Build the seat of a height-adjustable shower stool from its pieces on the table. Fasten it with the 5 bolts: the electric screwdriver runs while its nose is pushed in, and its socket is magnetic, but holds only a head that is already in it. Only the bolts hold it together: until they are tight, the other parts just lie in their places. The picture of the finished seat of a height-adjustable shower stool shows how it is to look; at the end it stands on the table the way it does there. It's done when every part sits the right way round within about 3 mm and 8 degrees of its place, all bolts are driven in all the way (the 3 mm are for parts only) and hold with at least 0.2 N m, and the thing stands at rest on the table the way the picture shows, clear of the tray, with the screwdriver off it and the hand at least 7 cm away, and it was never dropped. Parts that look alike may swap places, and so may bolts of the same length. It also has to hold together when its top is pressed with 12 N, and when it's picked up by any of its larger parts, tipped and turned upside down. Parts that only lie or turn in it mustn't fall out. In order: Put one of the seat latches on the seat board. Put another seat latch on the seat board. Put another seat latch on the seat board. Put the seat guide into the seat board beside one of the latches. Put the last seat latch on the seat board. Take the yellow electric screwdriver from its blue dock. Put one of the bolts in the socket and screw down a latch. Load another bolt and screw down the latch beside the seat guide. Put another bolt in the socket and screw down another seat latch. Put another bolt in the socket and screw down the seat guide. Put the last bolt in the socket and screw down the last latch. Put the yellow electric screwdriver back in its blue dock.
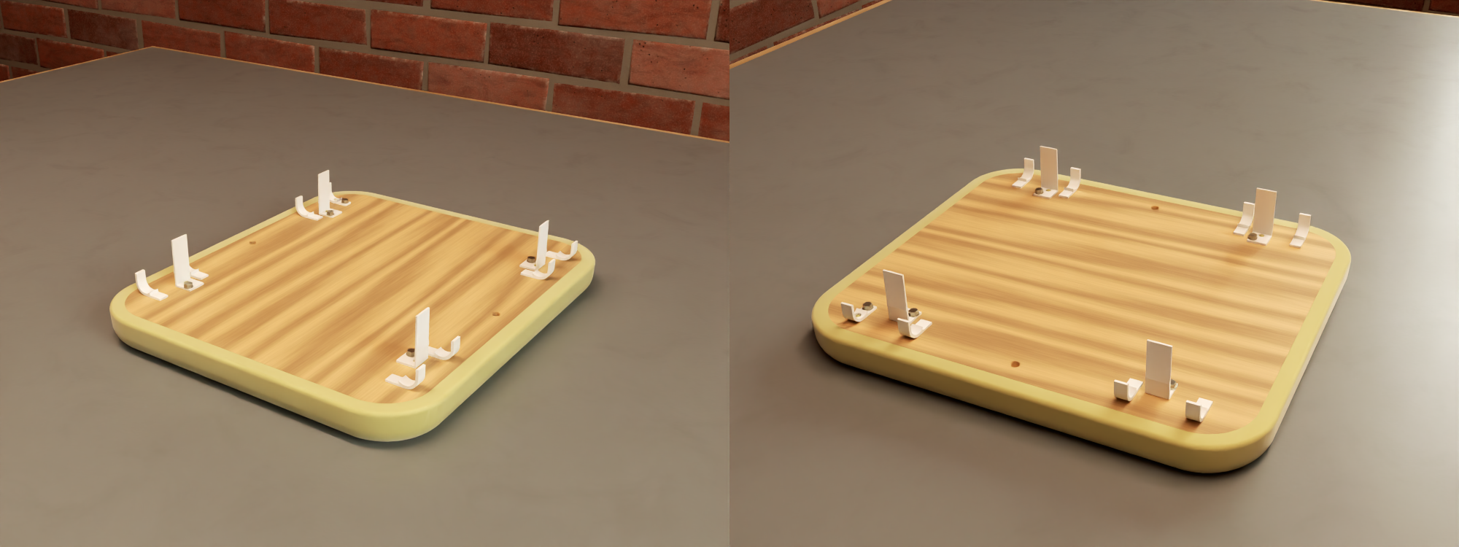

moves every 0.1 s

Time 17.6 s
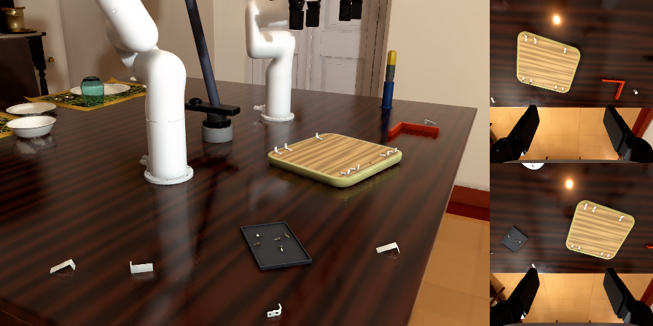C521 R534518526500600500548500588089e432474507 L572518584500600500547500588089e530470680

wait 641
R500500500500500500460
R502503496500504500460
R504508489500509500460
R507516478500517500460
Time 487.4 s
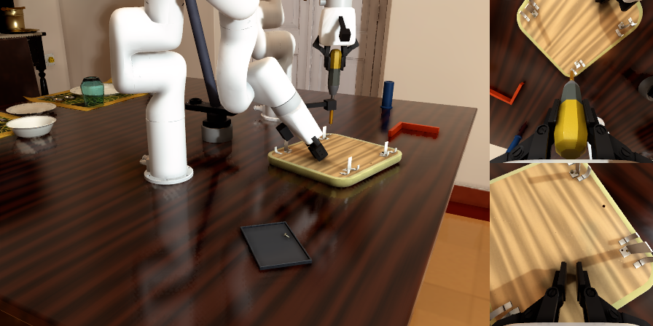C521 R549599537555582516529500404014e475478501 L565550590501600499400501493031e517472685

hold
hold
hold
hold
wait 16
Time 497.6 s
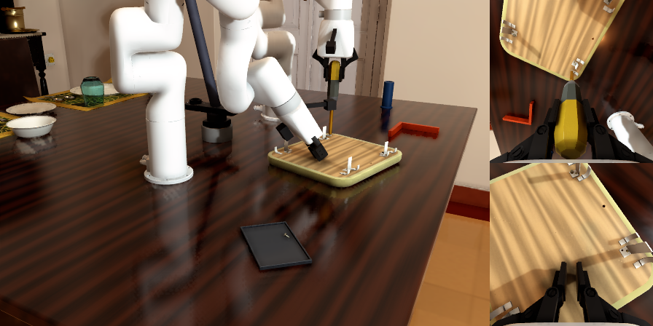C521 R549599537555582516529500404014e475478501 L565559590501600499406501533031e519471684

L499500500500490500500
L499500499500482500500
L501500499500480500500
L501499500500480500500
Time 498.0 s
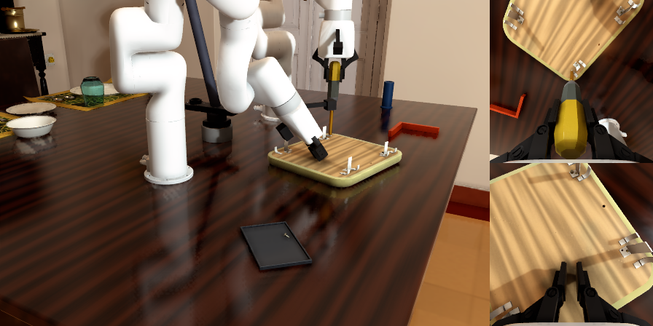C521 R549599537555582516529500404014e475478501 L565559590501600499400501508031e518471683

L500499501500480500500
L499500500500480500500
L500501499500481500500
L500500499500481500500
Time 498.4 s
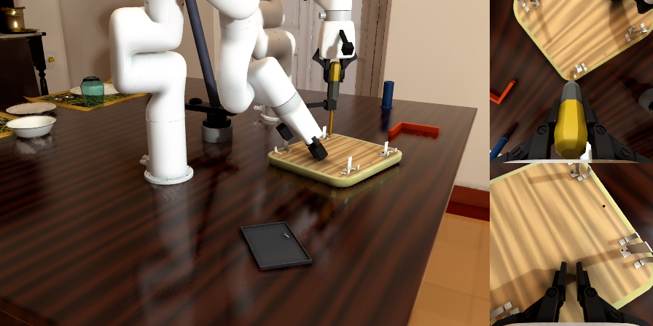C521 R549599537555582516529500404014e475478501 L565559590501600500402501479031e517471682

L501500500500480500500
L500500501499480500500
L500500501499482500500
L500500500500495499500
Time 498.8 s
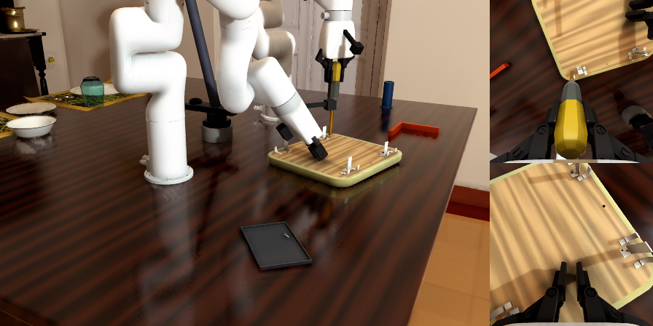C521 R549599537555582516529500404014e475478501 L565559590500600499411500454031e516472682

L500500499500510499500
L500500500500519500500
L501500500500520500500
L500500500500520499500
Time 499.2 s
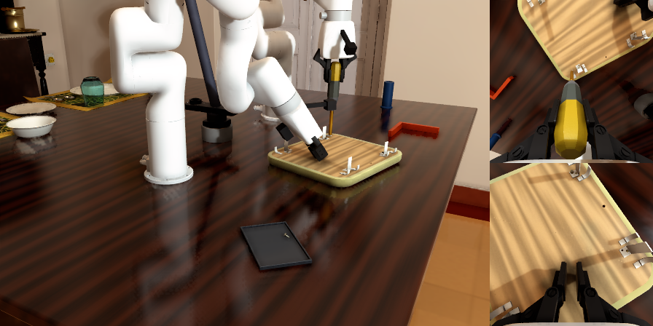C521 R549599537555582516529500404014e475478501 L565559590500600500402500478031e517471682

L499500500500520500500
L500500500500520500500
L501500500500518500500
L501500500500505500500
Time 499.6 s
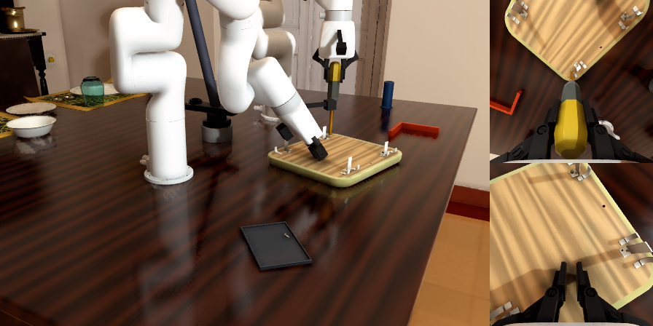C521 R549599537555582516529500404014e475478501 L565559590500600499400500504031e518471683

L499500500500491499500
L499500500500489499500
L500500500500495500500
hold
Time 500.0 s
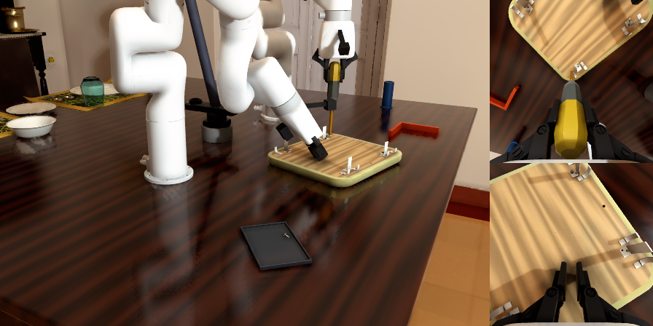C521 R549599537555582516529500404014e475478501 L565559590501600499400501493031e518471683

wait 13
L500501500
R500502500 L500502500
L500503500
R500503500 L500504500
L500505501
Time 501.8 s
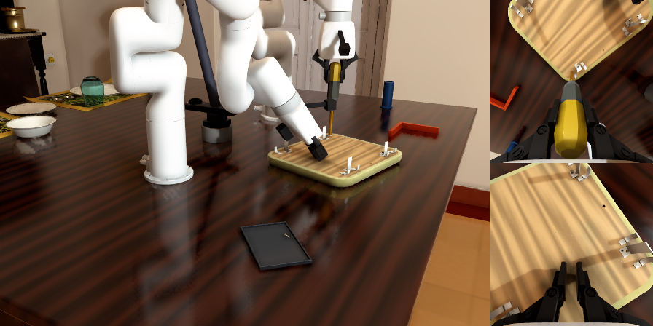C521 R549599537555582516529500404014e475478501 L565560590501600500400500493031e518471682

L500506501
hold
hold
hold
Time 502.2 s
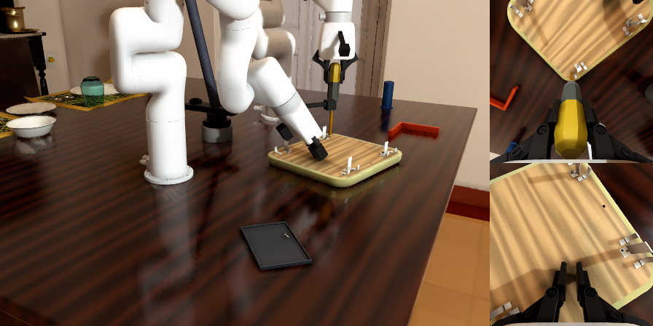C521 R549599537555582516529500404014e475478501 L565560590500600500400500493031e518471682

hold
hold
hold
L500505500
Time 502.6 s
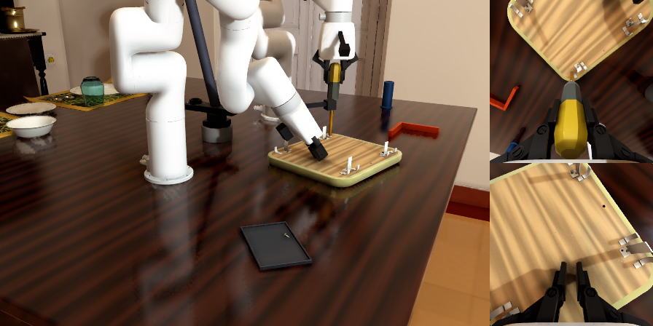C521 R549599537555582516529500404014e475478501 L565560590500600500400500493031e518471682

hold
hold
hold
hold
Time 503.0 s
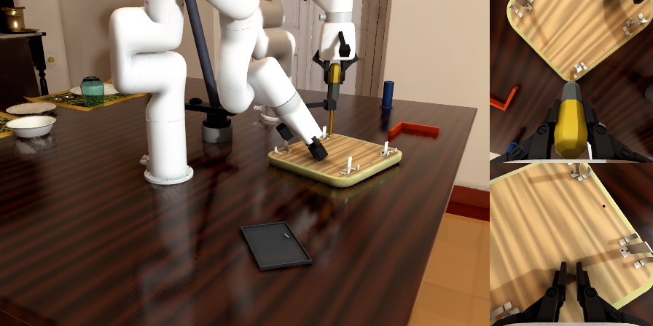C521 R549599537555582516529500404014e475478501 L565560590500600500400500493031e518471682

hold
hold
L500504501
L500505501
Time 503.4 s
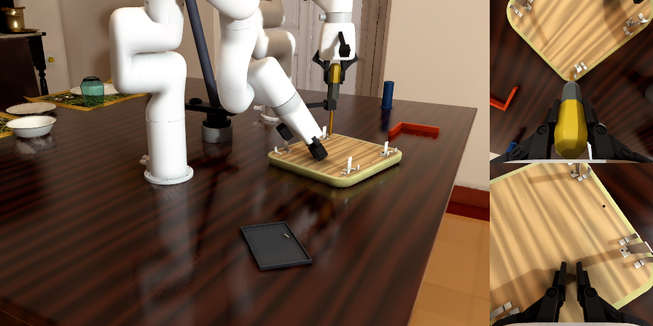C521 R549599537555582516529500404014e475478501 L565560590500600500400500493031e518471682

hold
hold
hold
hold
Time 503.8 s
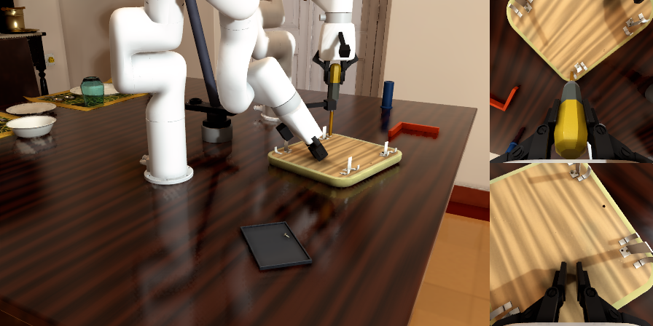C521 R549599537555582516529500404014e475478501 L565561590500600500400500493031e518471682

L499504501
hold
hold
hold
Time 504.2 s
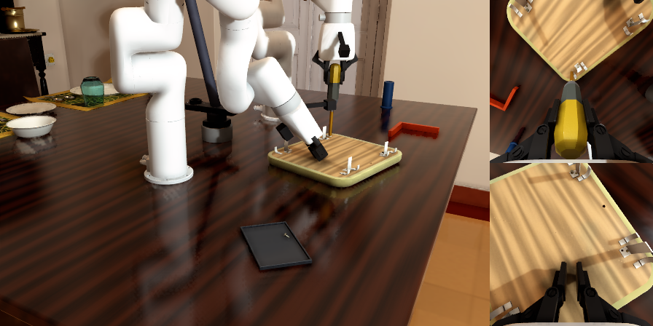C521 R549599537555582516529500404014e475478501 L565561590501600500400501493031e518471682

L500505501
hold
hold
hold
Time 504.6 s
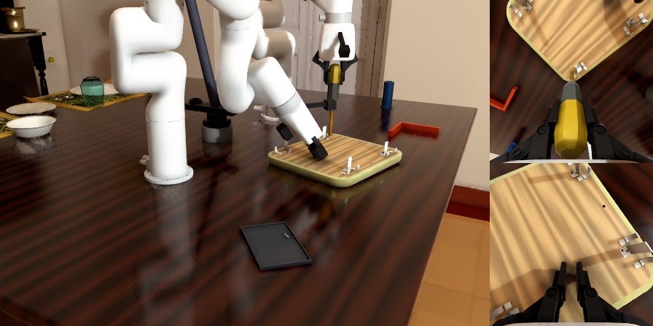C521 R549599537555582516529500404014e475478501 L565561590500600500400500493031e518471682

hold
hold
L500505500
hold
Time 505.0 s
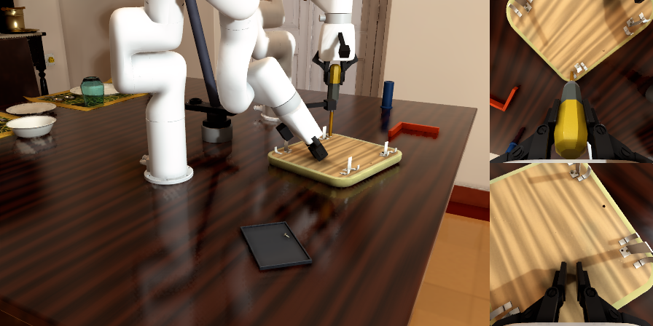C521 R549599537555582516529500404014e475478501 L565561590500600500400500493031e518471682

hold
hold
hold
hold
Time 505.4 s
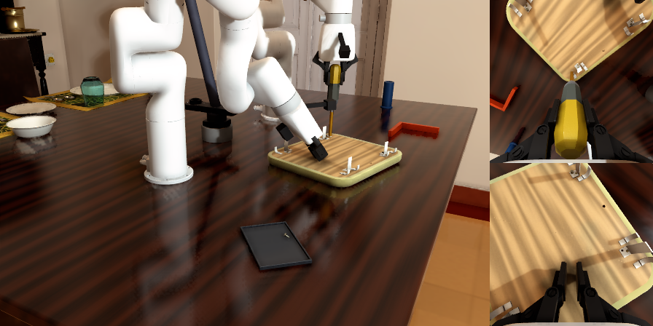C521 R549599537555582516529500404014e475478501 L565561590500600500400500493031e518471682

hold
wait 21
L500504501499499499500
L500504501499498499500
L500503501500497500500
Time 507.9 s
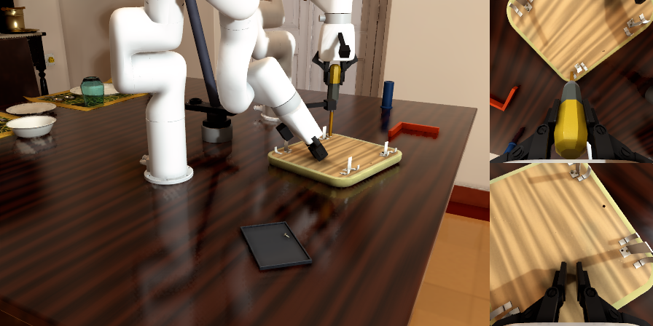C521 R549599537555582516529500404014e475478501 L565561590501600500400500492031e518471682

L500501501500497500500
L500500501500497499500
L500498501
L500496501500499500500
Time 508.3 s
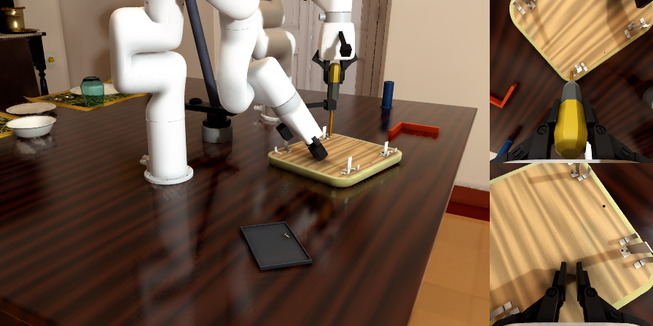C521 R549599537555582516529500404014e475478501 L565560590501600500401501488031e518471682

L500493501
L500487499
R500501500 L501480498
R500498500 L502476498
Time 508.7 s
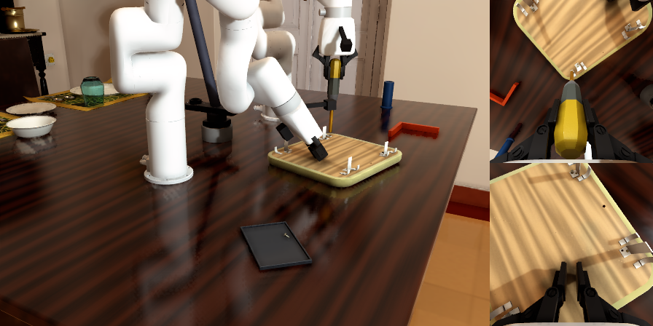C521 R549599537555582516529500404014e475478501 L565556590501600500401501488031e517472683

R500490501 L502474498
R501478500 L501477499
R500472498501502500503e456486513 L500485500
R498475493503505502500
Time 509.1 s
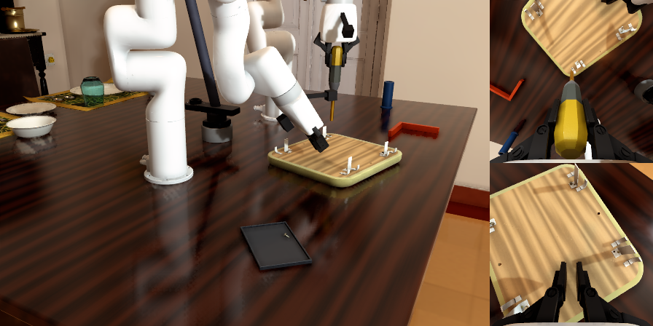C521 R549592537555582516527500404014e463473505 L565547590501600499401501488031e516472684

R498476491504508503500 L500497500
R498479489506511504500 L500499500
R496486486509514506495
R495491482510517507500
